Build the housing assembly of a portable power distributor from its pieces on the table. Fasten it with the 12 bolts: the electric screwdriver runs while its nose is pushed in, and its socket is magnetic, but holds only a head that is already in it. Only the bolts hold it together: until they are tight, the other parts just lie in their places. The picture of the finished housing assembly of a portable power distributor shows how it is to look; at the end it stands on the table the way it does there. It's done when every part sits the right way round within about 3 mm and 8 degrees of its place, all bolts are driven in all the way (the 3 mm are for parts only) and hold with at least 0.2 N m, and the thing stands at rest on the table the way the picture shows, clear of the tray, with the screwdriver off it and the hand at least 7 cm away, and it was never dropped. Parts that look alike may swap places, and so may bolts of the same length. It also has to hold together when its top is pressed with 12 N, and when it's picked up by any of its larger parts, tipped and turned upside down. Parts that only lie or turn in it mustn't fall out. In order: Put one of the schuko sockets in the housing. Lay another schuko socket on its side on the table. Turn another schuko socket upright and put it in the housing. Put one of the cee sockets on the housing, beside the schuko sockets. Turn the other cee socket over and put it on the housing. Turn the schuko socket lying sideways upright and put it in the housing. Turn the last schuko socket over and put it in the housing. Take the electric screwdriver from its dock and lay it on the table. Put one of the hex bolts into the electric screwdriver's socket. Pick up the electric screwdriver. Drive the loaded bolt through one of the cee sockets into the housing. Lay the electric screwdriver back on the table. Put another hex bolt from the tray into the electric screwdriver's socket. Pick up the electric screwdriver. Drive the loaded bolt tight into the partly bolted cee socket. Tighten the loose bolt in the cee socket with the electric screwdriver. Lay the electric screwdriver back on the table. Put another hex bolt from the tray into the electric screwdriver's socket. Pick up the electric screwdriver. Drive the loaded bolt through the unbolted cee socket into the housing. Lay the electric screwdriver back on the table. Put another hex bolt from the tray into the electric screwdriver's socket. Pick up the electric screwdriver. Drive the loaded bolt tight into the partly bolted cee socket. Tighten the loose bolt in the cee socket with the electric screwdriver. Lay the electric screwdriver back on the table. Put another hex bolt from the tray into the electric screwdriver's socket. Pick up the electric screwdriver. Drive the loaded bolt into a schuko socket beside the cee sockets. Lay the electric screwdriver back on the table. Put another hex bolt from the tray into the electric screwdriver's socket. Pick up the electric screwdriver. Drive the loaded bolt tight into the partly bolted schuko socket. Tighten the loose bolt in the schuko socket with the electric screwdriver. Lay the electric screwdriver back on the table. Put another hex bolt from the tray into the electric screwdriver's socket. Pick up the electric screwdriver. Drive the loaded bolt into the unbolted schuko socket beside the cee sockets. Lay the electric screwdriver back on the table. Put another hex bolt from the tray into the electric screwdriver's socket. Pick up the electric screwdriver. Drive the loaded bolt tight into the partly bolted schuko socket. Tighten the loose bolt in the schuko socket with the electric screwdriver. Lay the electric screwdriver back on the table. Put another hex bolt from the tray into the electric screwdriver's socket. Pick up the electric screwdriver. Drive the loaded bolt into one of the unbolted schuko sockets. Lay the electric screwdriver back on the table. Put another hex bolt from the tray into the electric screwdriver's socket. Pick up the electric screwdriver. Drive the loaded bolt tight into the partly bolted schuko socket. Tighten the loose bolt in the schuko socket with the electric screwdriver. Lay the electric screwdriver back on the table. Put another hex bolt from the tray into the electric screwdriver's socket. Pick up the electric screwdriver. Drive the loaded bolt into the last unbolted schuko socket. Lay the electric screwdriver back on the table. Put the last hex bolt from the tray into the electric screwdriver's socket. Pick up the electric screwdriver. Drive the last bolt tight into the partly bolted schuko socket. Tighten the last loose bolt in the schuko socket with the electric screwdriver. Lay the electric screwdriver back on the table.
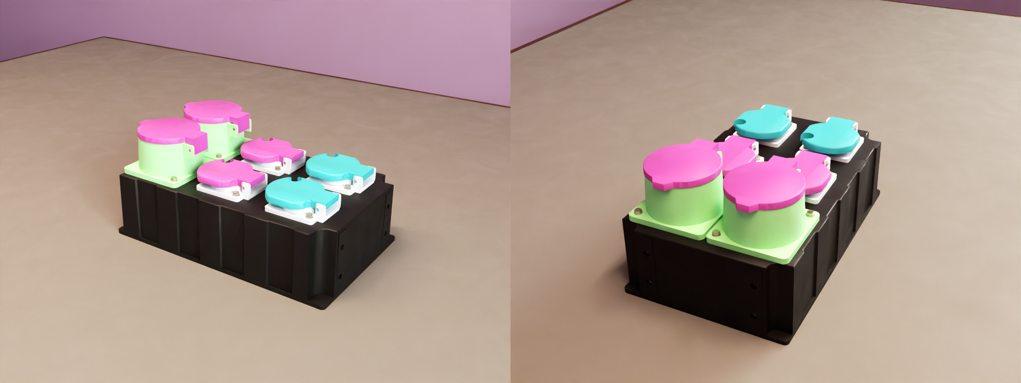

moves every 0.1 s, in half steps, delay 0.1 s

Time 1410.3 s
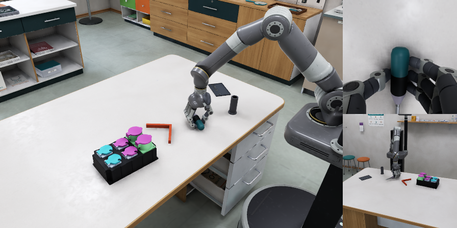C535 R535723554500600500403500474030t500471675i530524678m500524678r470524678e597585520

hold
hold
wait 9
R500498500
R499488502
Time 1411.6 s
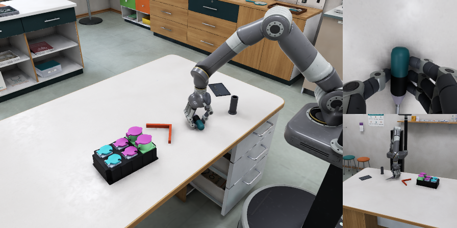C535 R535723554500600500403500474030t500471675i530524678m500524678r470524678e597585520

R496476499497502500500
R482460493493506499500
R469448487488512498500
R455438478481516497500
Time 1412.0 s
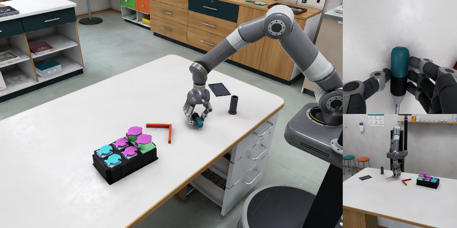C535 R531715552500600495402499479030t500471675i530524678m500524678r470524678e599583521

R446434471475520495500
R442434467473522495500
R438436461470524498500
R440436460469526500500e484520516
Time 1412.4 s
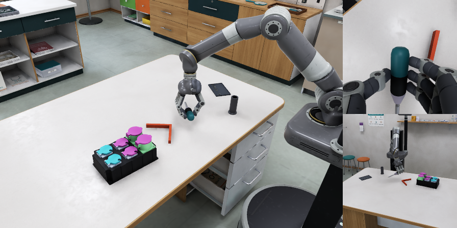C535 R521703546501597477400500493030t500471675i530524678m500524678r470524678e597586523

R440438460469526500500
R437438460469526503500
R437440463469526506500
R437438463469524506500
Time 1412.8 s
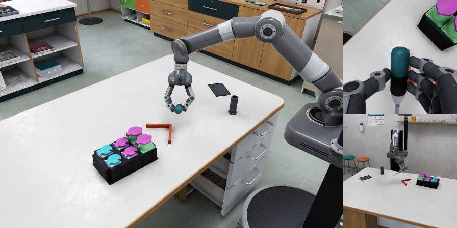C535 R505687535492588454401499515030t500471675i530524678m500524678r470524678e594591528

R440438463471524507500
R440436460470526508500
R441434461470526511500
R437436463471526512500
